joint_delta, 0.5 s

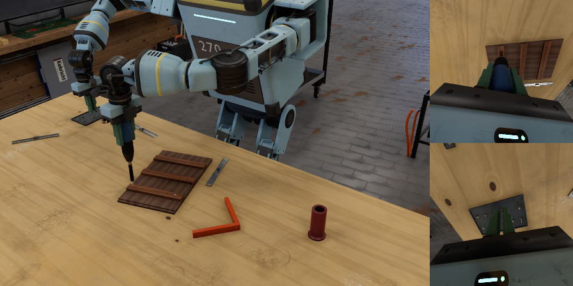R joints 42 94 -61 107 -94 53 -73, 294 -528 54, -2 6 -100, 100 -4 -2, 8. L joints 100 3 -86 67 81 -90 -26, 535 -24 190, 0 0 -100, -100 0 0, 35. Torso joints 468. Base. Camera 1262 930 836, -66 -56 -50, -63 78 -3

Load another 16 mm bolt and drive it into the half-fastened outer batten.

R481490486476447471525501 L501500500501500499501465
